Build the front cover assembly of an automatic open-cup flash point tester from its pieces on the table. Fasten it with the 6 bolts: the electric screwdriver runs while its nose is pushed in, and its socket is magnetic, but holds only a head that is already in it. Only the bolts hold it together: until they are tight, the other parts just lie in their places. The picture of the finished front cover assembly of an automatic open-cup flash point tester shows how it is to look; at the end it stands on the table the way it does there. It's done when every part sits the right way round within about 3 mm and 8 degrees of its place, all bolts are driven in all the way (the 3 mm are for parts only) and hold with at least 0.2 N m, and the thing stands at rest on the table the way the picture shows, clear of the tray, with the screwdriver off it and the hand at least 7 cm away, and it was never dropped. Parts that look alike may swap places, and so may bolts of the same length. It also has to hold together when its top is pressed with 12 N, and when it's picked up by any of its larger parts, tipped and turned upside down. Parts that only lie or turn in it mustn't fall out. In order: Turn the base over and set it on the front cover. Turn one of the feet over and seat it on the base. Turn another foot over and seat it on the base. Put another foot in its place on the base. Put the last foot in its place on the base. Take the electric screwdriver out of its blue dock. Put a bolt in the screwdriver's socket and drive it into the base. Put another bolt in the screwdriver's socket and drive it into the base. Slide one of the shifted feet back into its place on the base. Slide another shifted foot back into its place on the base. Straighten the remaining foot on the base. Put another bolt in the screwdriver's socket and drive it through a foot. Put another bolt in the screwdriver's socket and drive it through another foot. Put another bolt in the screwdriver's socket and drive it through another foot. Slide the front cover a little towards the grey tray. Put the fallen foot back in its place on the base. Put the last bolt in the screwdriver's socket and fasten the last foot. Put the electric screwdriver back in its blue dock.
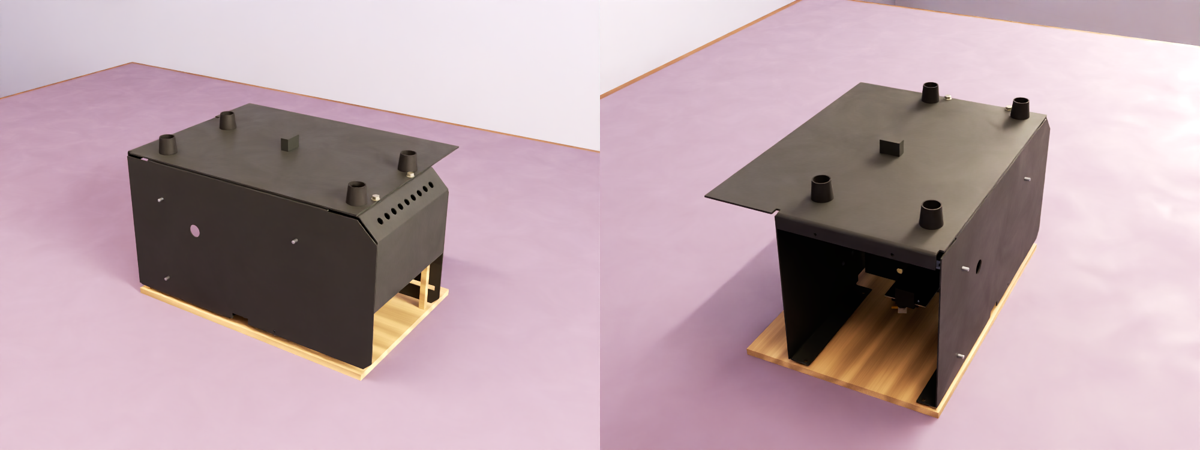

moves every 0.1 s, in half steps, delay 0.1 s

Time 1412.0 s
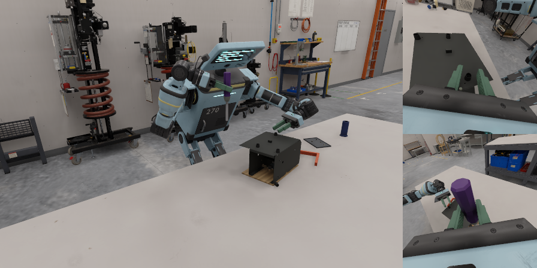C520 R530545504593538497497500400027e450592530 L593609554414542472469500595034e642602645

L500510500
L500510500
L499510502
L499510502
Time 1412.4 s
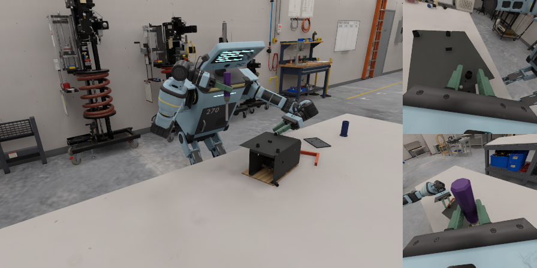C520 R530545504593538497497500400027e450592530 L593611554414542472468499595034e641603645

L500510500
L500508500
L500506500
L500504500
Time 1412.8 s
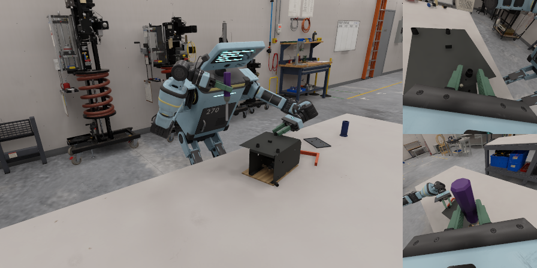C520 R530545504593538497497500400027e450592530 L593613554414542472468500595034e641604646

L499504502
L499504502
L500504500
L500500500
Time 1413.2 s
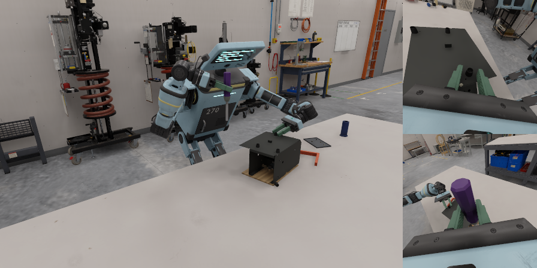C520 R530545504593538497497500400027e450592530 L593614554414542472468500595034e641605646

L500500500
hold
hold
hold
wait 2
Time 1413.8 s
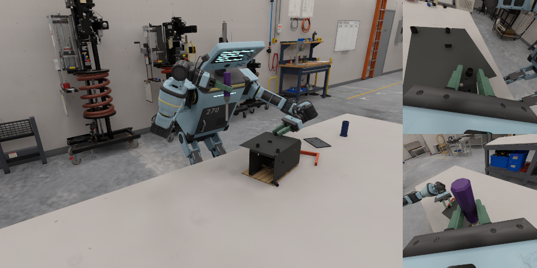C520 R530545504593538497497500400027e450592530 L593614554414542472468500595034e641605646

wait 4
L500498500
L502498501500500500497
hold
L500498500500500500497
hold
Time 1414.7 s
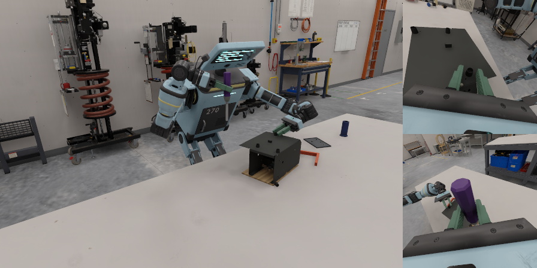C520 R530545504593538497497500400027e450592530 L593614554414542472468500595031e641604646

L500500500500500500497
hold
L500500500500500500497
L500500500
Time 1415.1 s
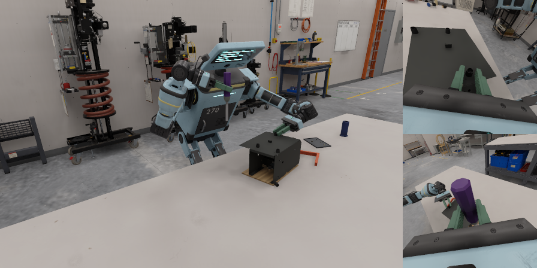C520 R530545504593538497497500400027e450592530 L593614554414542472469499595025e641604646

L500500500500500500497
hold
L500500500500500500497
hold
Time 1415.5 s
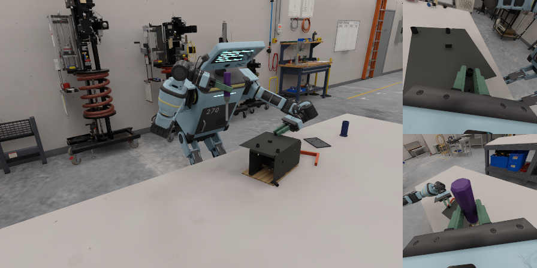C520 R530545504593538497497500400027e450592530 L593614554414542472468499595019e641604646

L500500500500500500497
hold
L500500500500500500497
hold
L500500500500500500497
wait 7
L502498501
L506498502
L512496501
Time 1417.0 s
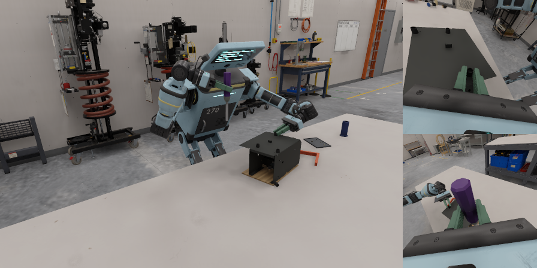C520 R530545504593538497497500400027e450592530 L593614554414542472469499595015e641604646

L514498500
L516500499
L513500499
L506502499
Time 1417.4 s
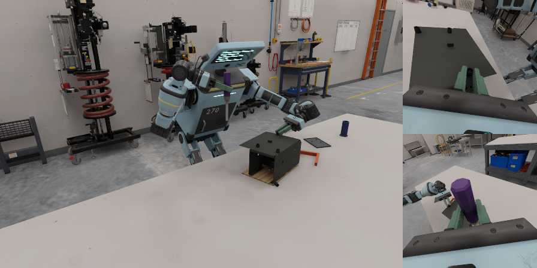C520 R530545504593538497497500400027e450592530 L596614554414542472468499595015e641604646

L503502499
hold
L500500500
hold
hold
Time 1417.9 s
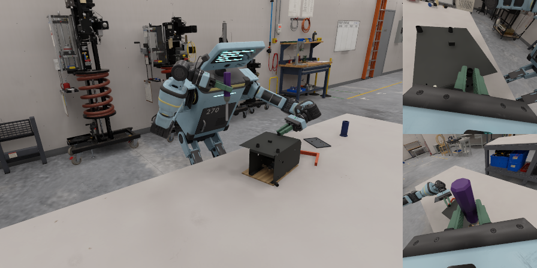C520 R530545504593538497497500400027e450592530 L597614554414542472469499595015e641604646

hold
hold
hold
L500500500500500500513
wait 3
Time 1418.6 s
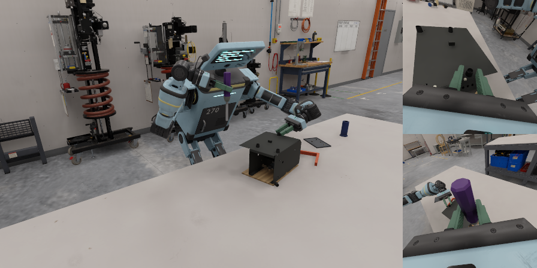C520 R530545504593538497497500400027e450592530 L597614554414542472469499595028e641604646

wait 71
L500498500
L499490497
L497480491501496498505
L491470474501488498500
L485466455501480496500
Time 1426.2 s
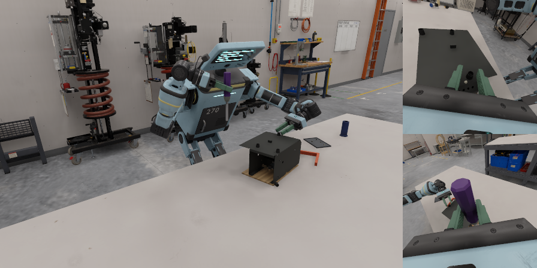C520 R530545504593538497497500400027e450592530 L596611552415543470466499594033e641603645

L480472438502472494500
L478480424503468492500
L475486417505466493500
L475490412505464493500
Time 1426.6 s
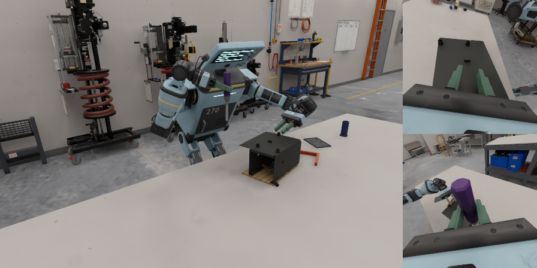C520 R530545504593538497497500400027e450592530 L592606538425547454448499585033e640598639

L474494414503464495500
L476496415503464495500
L476498415505464493500
L476500418505464493500
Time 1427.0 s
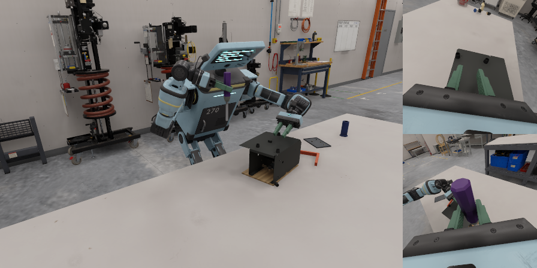C520 R530545504593538497497500400027e450592530 L586604519441552438427499569033e635593628

L479504425506466495500
L485510434505468496500
L490516452504476498500
L494522469502484497500
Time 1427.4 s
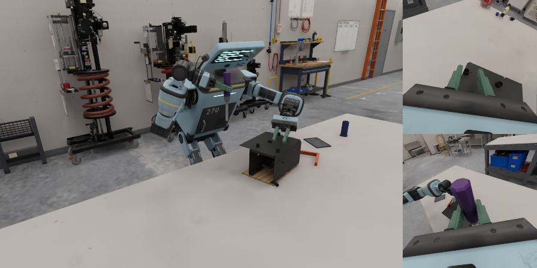C520 R530545504593538497497500400027e450591530 L582606504458557429413499550033e626587617

L497518486501492498500
L499514497
L502508501
hold
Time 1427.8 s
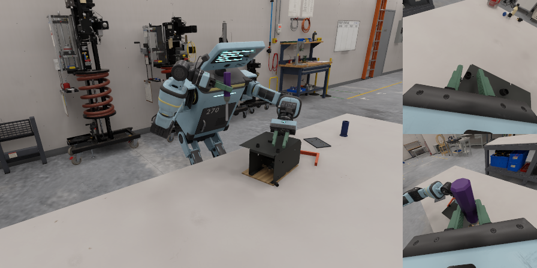C520 R530545504593538497497500400027e450592530 L581609501462558427411499545033e623587615

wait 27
L500502500
L500506500
L498510499
L499510497
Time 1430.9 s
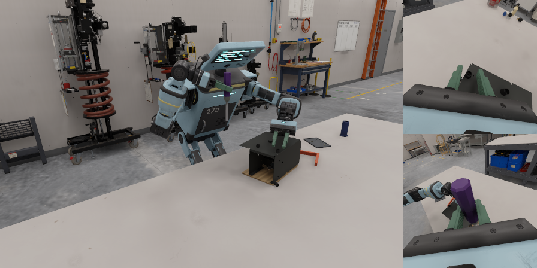C520 R530545504593538497497500400027e450592530 L581610501462558427411499545033e623587615

L499510497
L500510500
L499510502
L499510502
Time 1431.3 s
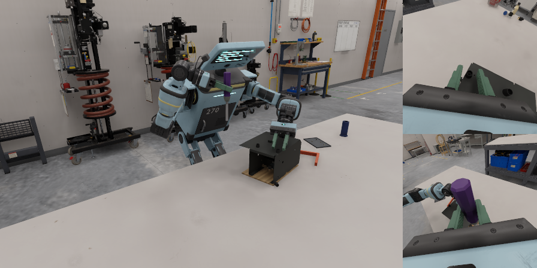C520 R530545504593538497497500400027e450592530 L581612500462557427411499545033e622589615

L499510502
L500506500
L500504500
L500502500
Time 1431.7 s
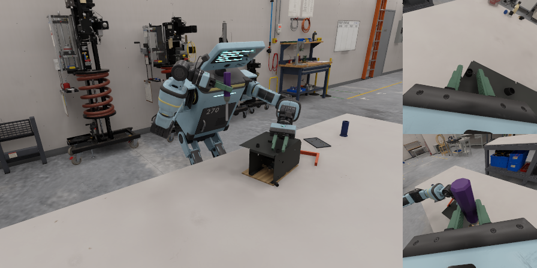C520 R530545504593538497497500400027e450592530 L581614501462558427411499545033e622590615

L500504500
L500504500
hold
L500504500
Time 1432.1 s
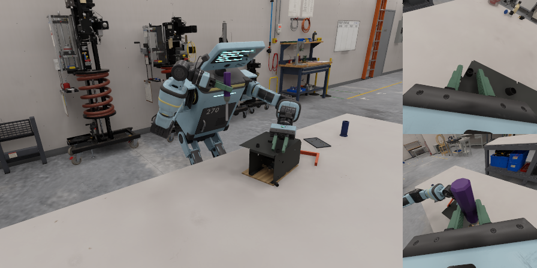C520 R530545504593538497497500400027e450592530 L581615501462557427411499545033e622590615

hold
L500500500
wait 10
L502498501500500500497
hold
